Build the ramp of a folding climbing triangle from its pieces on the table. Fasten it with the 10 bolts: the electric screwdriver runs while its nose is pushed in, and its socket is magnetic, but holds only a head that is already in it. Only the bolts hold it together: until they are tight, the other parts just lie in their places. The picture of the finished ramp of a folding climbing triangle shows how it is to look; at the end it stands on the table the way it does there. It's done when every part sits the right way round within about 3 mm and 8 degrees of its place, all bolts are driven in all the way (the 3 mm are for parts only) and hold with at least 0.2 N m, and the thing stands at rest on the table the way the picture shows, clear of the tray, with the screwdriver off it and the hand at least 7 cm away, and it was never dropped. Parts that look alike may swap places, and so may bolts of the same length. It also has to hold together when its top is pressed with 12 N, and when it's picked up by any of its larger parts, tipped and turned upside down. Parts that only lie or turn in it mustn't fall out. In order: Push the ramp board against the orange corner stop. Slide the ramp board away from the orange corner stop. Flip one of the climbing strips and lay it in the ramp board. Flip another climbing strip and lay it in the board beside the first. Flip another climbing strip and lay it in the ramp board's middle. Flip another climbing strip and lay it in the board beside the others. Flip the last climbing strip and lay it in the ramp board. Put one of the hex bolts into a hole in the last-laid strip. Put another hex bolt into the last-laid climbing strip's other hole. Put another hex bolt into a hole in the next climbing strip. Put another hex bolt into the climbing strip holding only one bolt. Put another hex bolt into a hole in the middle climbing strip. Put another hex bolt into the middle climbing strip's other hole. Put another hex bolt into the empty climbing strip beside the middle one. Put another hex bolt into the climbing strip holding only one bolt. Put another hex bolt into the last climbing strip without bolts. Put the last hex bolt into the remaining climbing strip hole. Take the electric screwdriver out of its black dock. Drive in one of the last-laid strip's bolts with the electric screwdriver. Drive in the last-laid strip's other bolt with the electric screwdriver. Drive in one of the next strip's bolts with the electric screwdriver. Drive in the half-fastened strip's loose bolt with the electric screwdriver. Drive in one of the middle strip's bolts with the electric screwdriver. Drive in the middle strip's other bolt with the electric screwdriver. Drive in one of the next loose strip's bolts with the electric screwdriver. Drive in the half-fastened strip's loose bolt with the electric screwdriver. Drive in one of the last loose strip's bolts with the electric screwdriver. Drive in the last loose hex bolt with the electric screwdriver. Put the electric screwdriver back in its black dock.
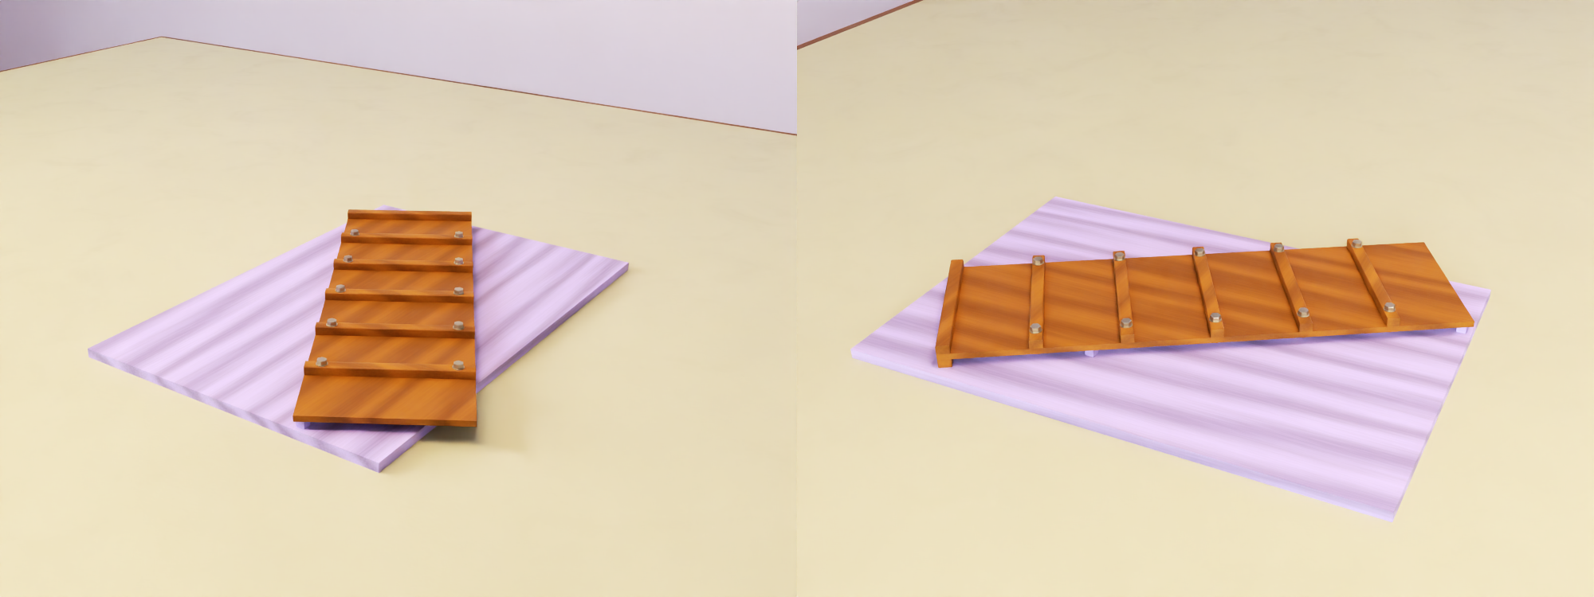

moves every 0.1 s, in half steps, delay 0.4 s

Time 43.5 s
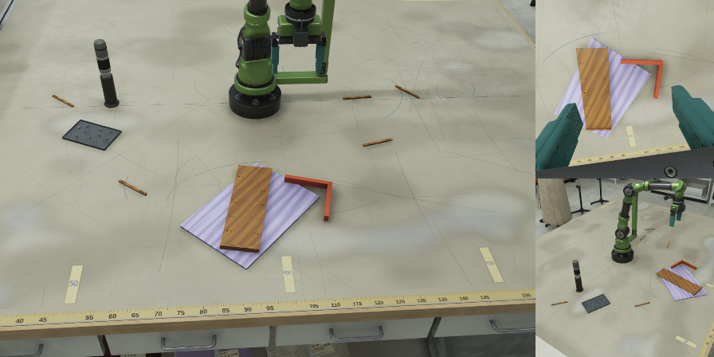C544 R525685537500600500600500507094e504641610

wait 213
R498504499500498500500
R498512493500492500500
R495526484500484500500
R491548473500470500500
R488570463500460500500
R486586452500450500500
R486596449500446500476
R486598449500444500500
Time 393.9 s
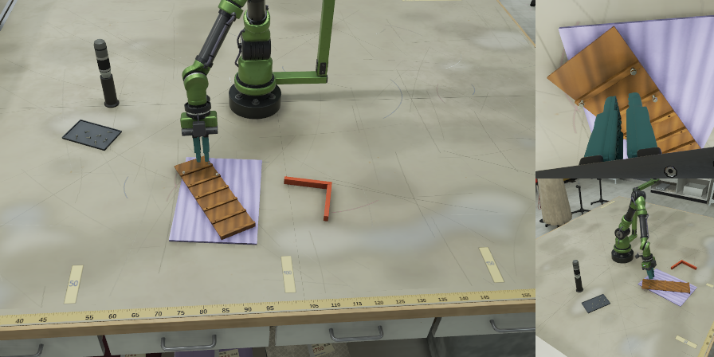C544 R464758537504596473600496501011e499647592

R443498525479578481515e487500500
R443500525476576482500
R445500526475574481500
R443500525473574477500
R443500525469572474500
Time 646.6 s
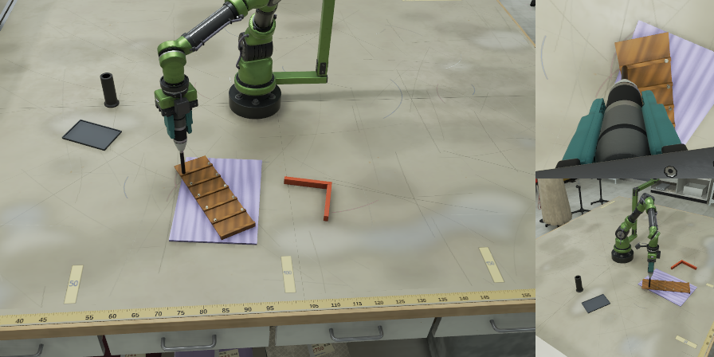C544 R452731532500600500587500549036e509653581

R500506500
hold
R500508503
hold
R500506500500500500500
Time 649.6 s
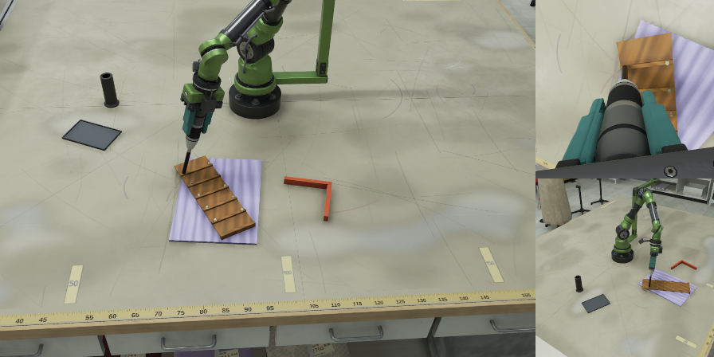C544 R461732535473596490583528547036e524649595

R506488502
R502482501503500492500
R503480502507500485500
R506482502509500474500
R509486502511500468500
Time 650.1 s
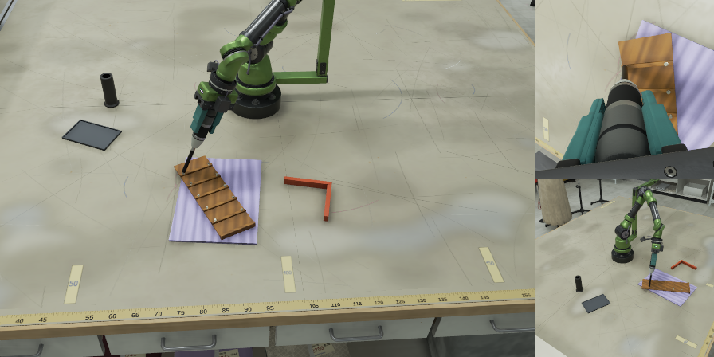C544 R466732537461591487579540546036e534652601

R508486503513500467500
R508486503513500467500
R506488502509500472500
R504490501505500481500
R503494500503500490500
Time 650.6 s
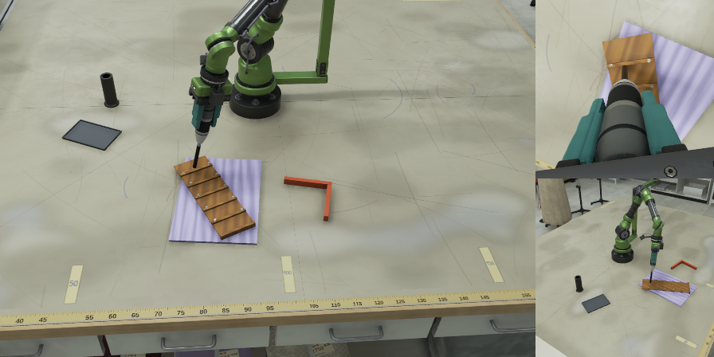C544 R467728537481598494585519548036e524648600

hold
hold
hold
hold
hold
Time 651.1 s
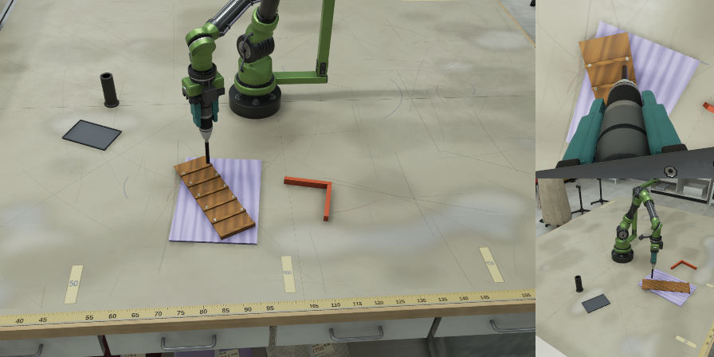C544 R468726538500600500587500549036e515647596

hold
hold
hold
hold
hold
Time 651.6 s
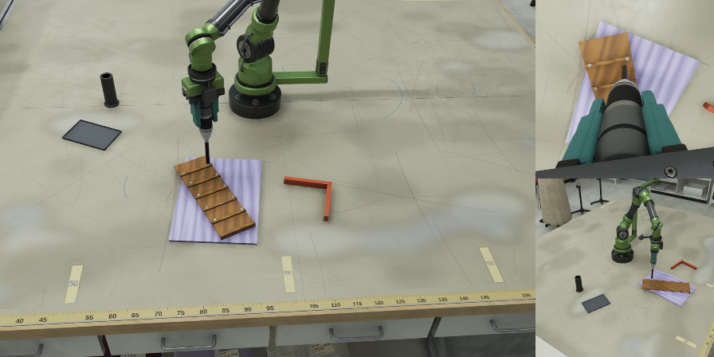C544 R468726538500600500587500549036e515647596

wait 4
R502500504
R500504510
R499506514
R499508517
R500508513
R501508506
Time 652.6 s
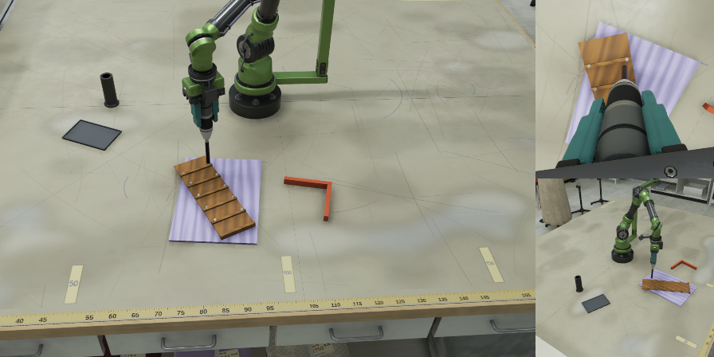C544 R469726538500600500587500549036e515647596

R500508503
R499508502
R500506500
R500504500
R500506500
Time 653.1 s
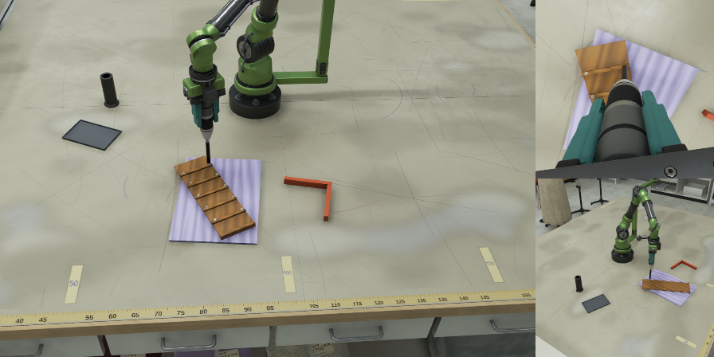C544 R469729541500600500587500549036e515646598

hold
R500506500e509504492
hold
hold
hold
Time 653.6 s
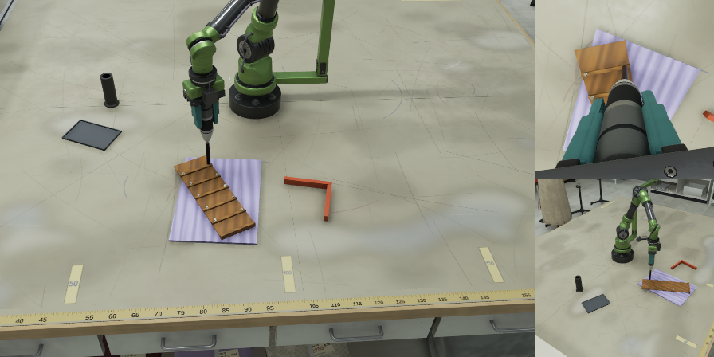C544 R468730541500600500587500549036e515646598

R500506500
hold
hold
hold
R502506501
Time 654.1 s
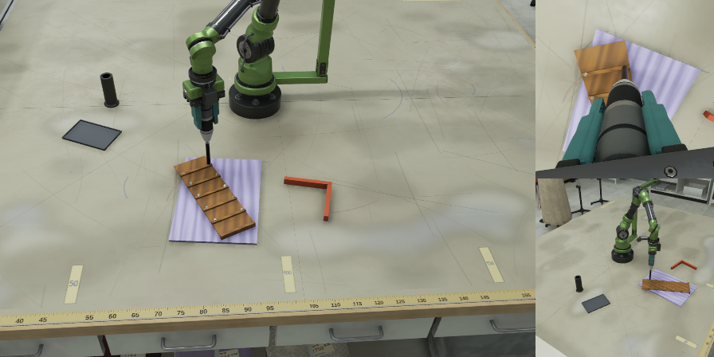C544 R468730541500600500587500549036e516646597

hold
hold
hold
hold
hold
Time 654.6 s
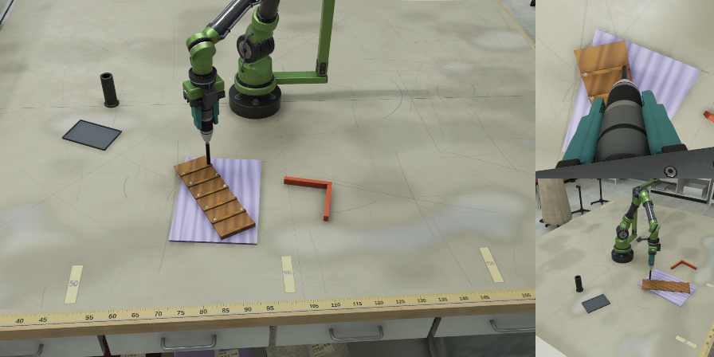C544 R468731541500600500587500549036e516646597

hold
hold
hold
hold
R500506500
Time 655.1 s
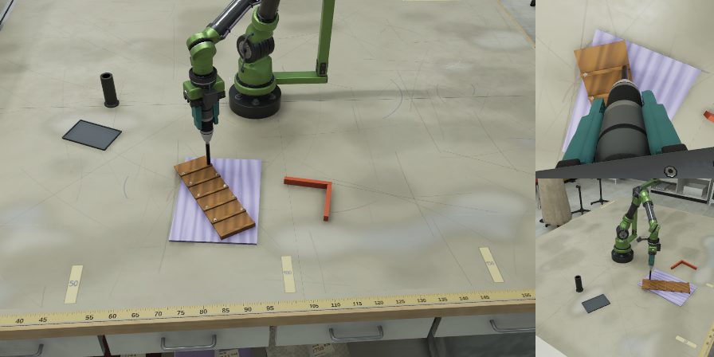C544 R468731541500600500587500549036e516646597

hold
R500506500
hold
hold
R500506500
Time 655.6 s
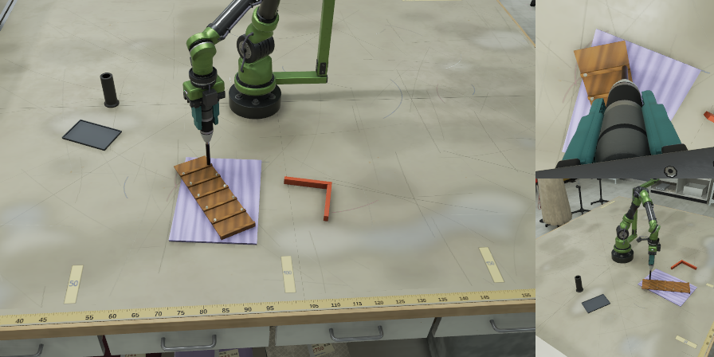C544 R468731541500600500587500549036e516646597

hold
hold
R500506500
hold
hold
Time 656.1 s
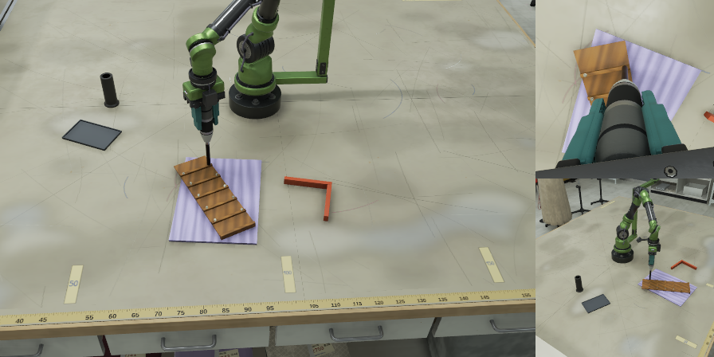C544 R468731541500600500587500549036e516647596

R500506500
hold
hold
R499506502
hold
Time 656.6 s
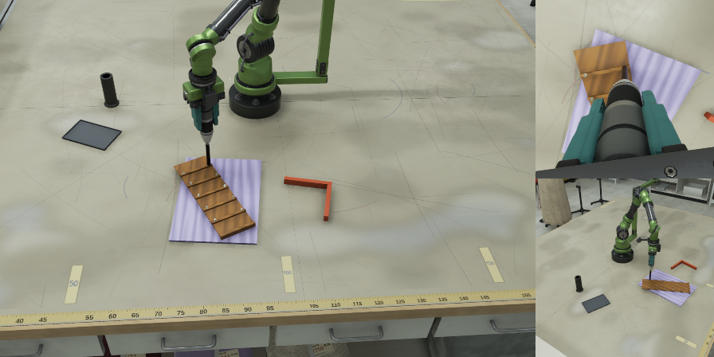C544 R468731541500600501587499549036e516647596

R500506500
R500508500
hold
hold
hold
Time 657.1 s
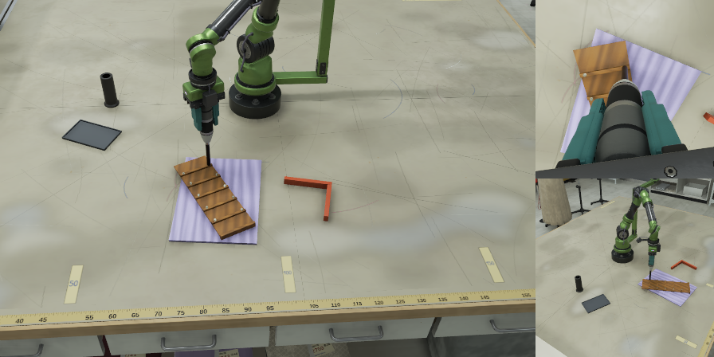C544 R468732541500600500587500550036e516647596

hold
hold
hold
hold
hold
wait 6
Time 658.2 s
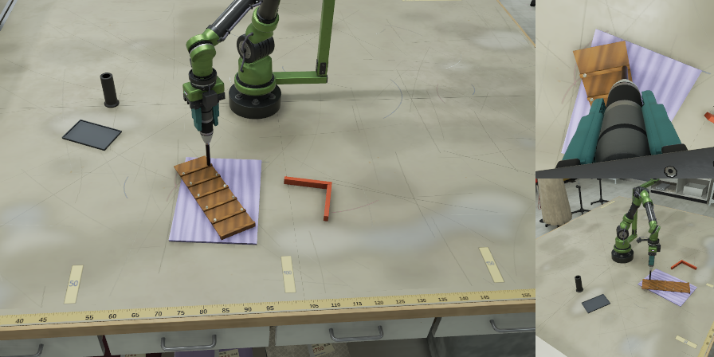C544 R468732541500600500587500549036e516647596

hold
hold
hold
hold
hold
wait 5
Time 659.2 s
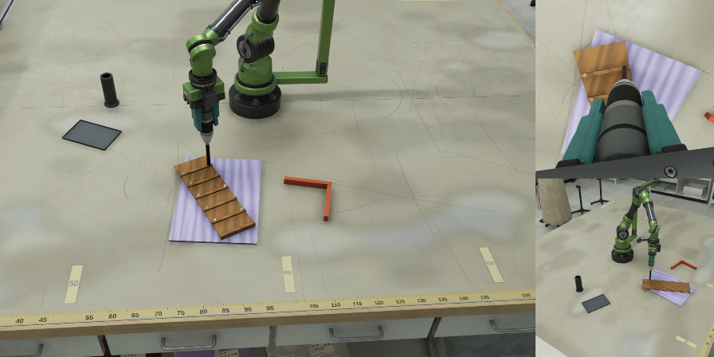C544 R468732541500600500587500549036e516647596

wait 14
R500504500502500501500
R502502497503500502500
R503500492505500504500
R506498489509500504500
R506498482515500507500
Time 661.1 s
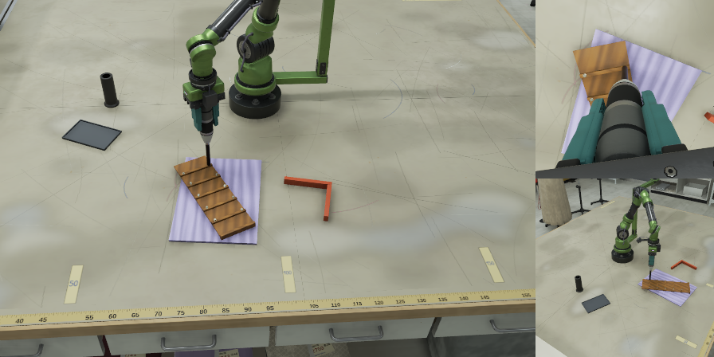C544 R468732541500600501587500549036e516647596

R510500477518500509500
R511502473520500510500
R511502473522500511500
R511502476520500510500
R510502477518500509500
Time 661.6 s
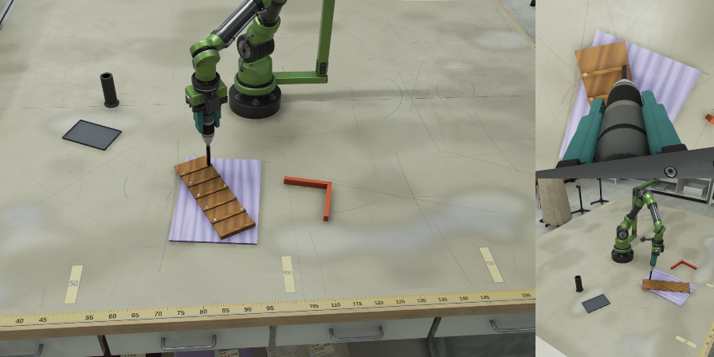C544 R470731538496599510587498549036e518650591

R511504476518500509500
R510504477518500509500
R507500480514500508500
R504494485509500504500
R502488491
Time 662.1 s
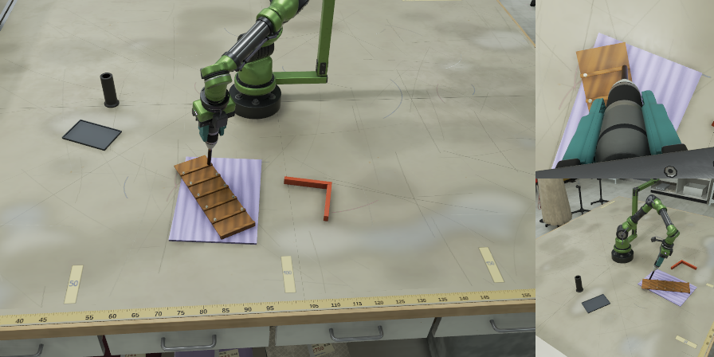C544 R473732531488595529587496549036e523659578

R502484497496500499500
R501480498486500495500
R501480498479500491500e498474529
R501482498474500488500
R501484498468500486500
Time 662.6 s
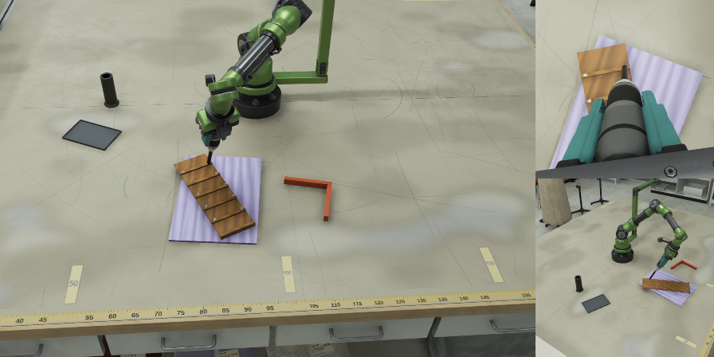C544 R474732528484591538588495548036e523665571

R501486498467500485500
R501488498470500487500
R501490498479500491500
R501492498486500495500
hold
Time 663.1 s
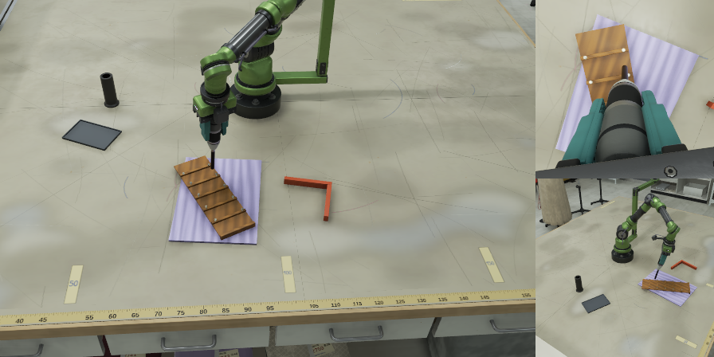C544 R474727527494599515587498549036e522657580

hold
hold
hold
hold
hold
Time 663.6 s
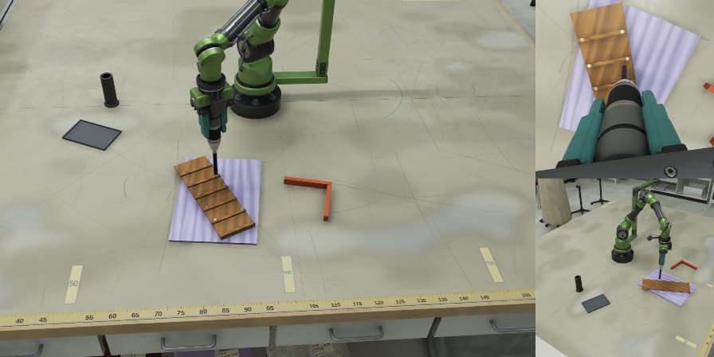C544 R474726527500600500587500549036e519651588

hold
hold
hold
hold
hold
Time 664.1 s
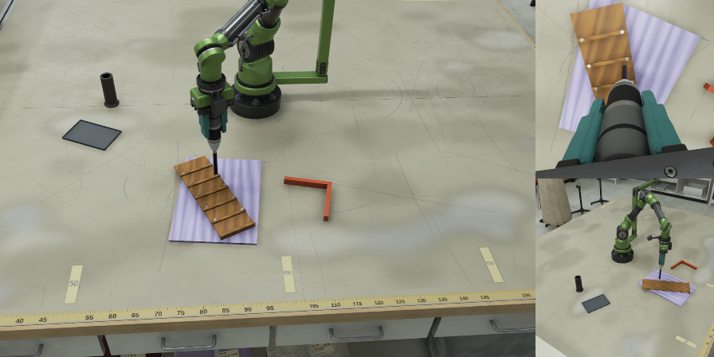C544 R475726527500600500587500549036e519651588

hold
hold
hold
R499500504
R498502509
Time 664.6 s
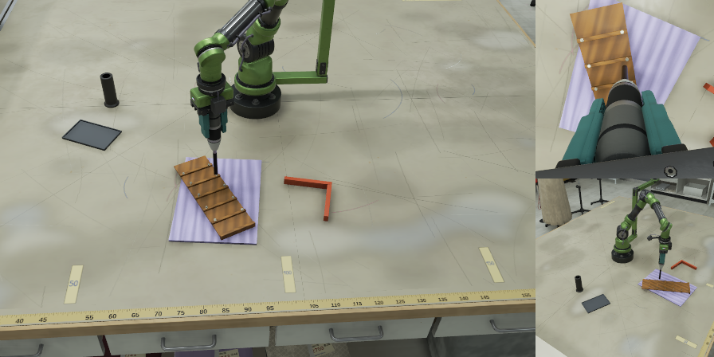C544 R475726527500600500587500549036e519651588

R500504513
R501508516
R501508516
R501508508
R500508503
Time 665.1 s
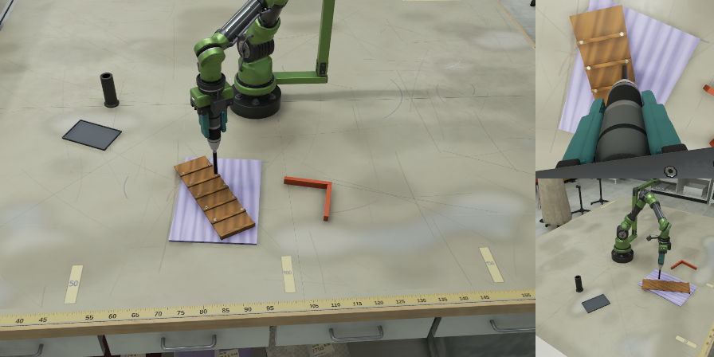C544 R474727528500600500587500549036e519651589

R500506500
R498506499
R500508500
R500508500e509506492
R500508500
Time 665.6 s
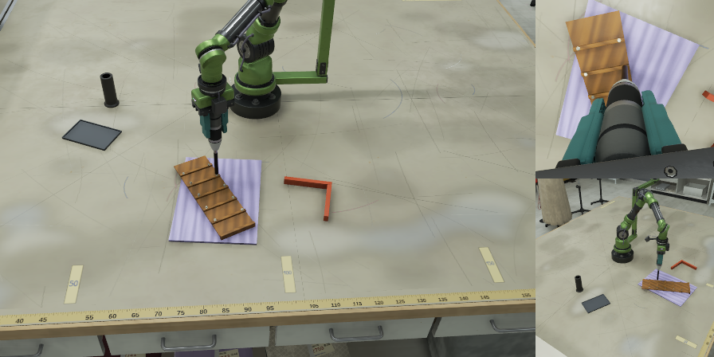C544 R475729530500600500587500549036e519650591

hold
R502506501
hold
hold
R500506500
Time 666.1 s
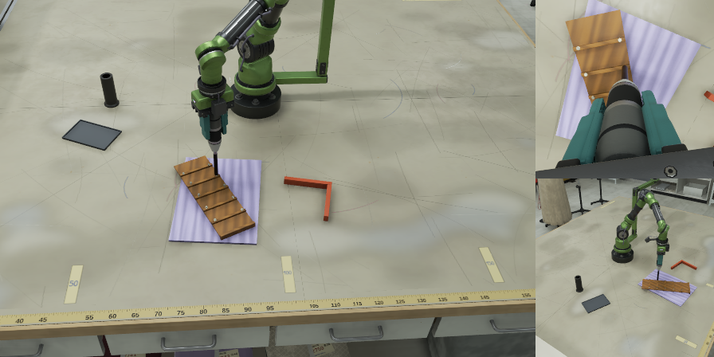C544 R475730530500600500587500549036e520650590

hold
R500506500
hold
R500506500
hold
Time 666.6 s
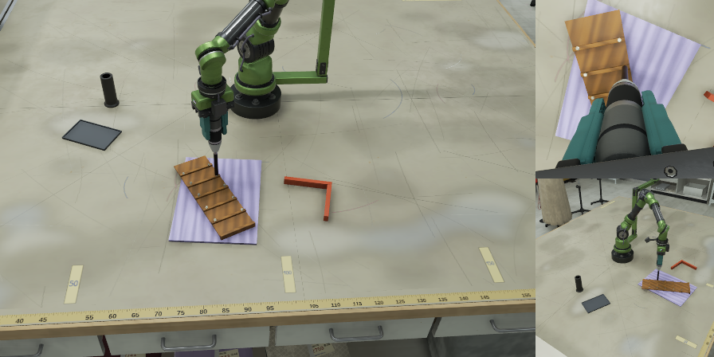C544 R475730530500600500587500549036e520650590

R500506500
hold
R502506501
hold
hold
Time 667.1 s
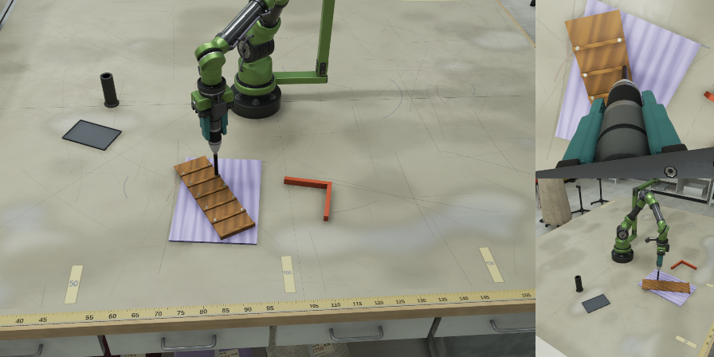C544 R475730530500600500587500549036e520651589

hold
hold
hold
R500506500
hold
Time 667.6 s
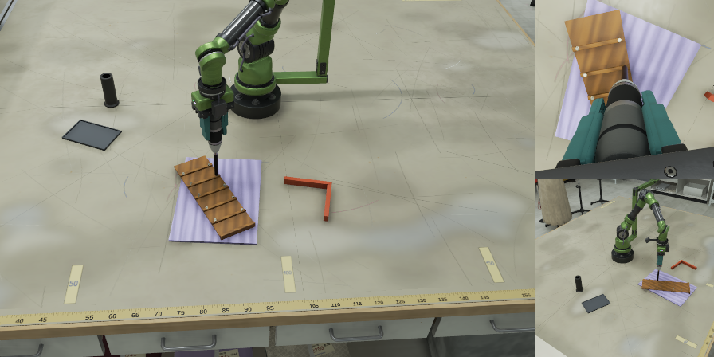C544 R475731530500600500587500549036e520651590

R500506500
R500508500
hold
hold
R502506501
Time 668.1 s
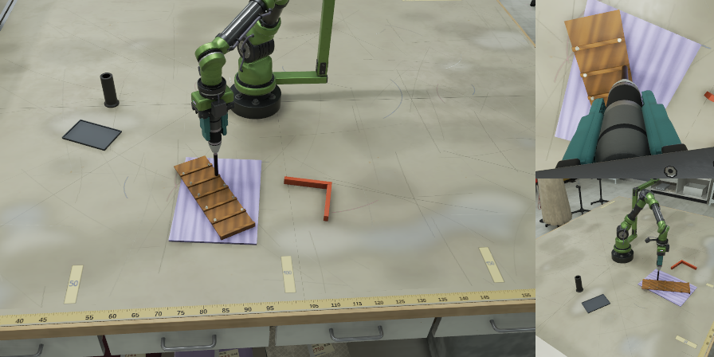C544 R475731530500600500587500549036e520651589

hold
hold
R500506500
R500508500
hold
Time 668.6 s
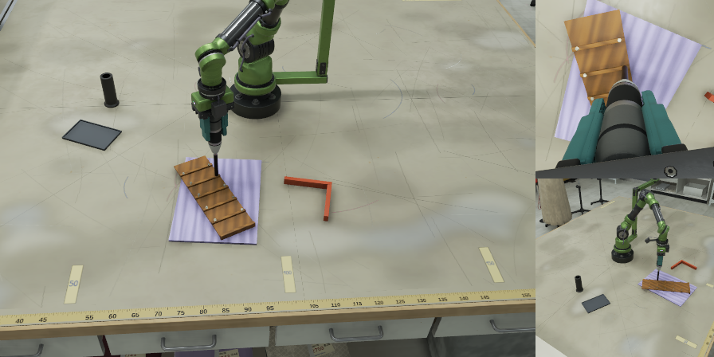C544 R475731530500600500587500549036e520651589

hold
hold
hold
hold
R502508501
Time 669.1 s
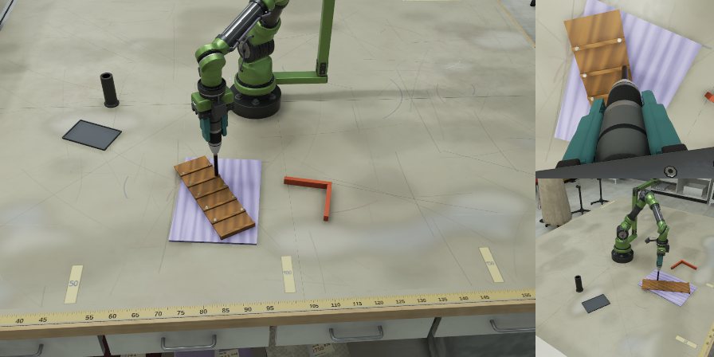C544 R475731530500600500587500549036e520651589

hold
hold
hold
hold
hold
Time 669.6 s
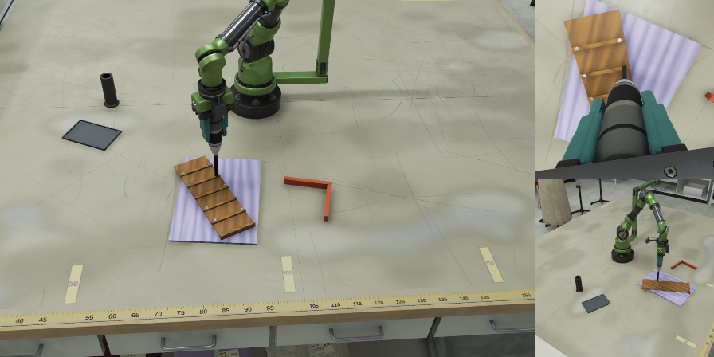C544 R475732530500600500587500549036e520651589

hold
hold
hold
hold
hold
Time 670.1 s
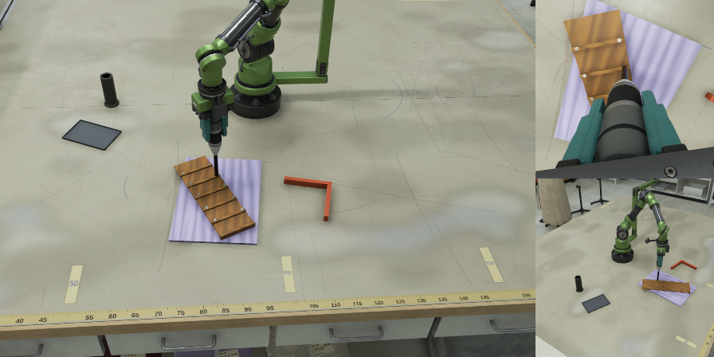C544 R475732530500600500587500549036e520651589

hold
R500506500
R498504499501500498500
R497502498502500497500
R494500495504500495500
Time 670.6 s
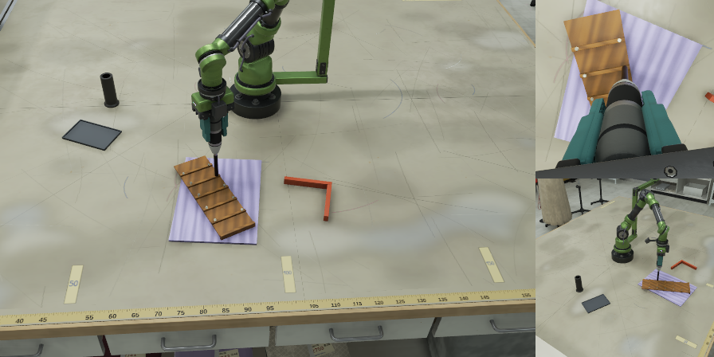C544 R475732530500600500587500549036e520651589

R489500492507500490500
R483502487511500486500
R479504484513500483500
R478504483513502483500
R478504483515502484500
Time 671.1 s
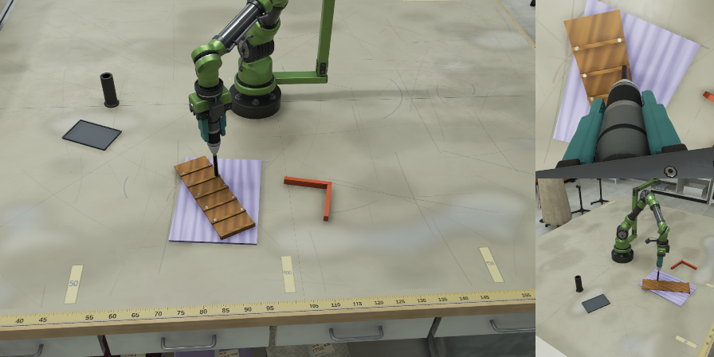C544 R473731529503600503587496549036e518651587

R479504484515500484500
R479504484512500484500
R479502484512500484500
R482502484511500486500
R485500486507502488500
